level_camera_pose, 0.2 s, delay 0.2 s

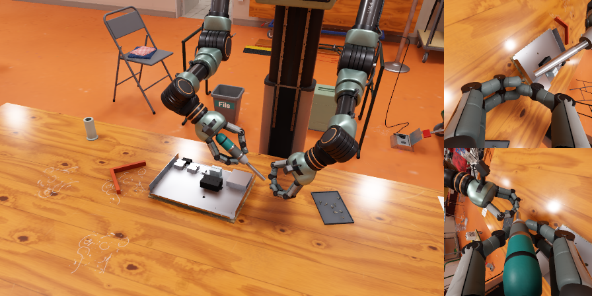R 56 580 810, 72 65 -24, -70 66 -29, 19, tips 0 -18 145, 12 19 146, -12 16 146. L 154 668 772, -60 78 20, -37 -49 79, 0, tips 0 6 129, 12 -4 130, -12 -3 130. Base. Camera 827, 1 57 82, 100 -2 0
R514645452572565476430566471019t500500500i500500500m500500500 L539667443440578520463451579000t500500500i500500500m500500500 B500500500

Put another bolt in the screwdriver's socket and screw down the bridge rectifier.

R514645452572565475430566471004t500524489i500477491m500482492 L538667443440577521463450578000t500499499i500501499m500501498
